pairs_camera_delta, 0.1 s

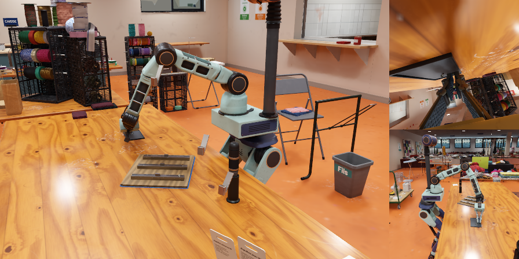R -372 10 1896, -24 23 94, -96 11 -27, 6. Base. Camera 620, -2 -95 -31

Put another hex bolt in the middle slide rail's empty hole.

position x=+0 y=-14 z=-6 rotation rx=-0.3 ry=+0.0 rz=+0.0 grip=-1
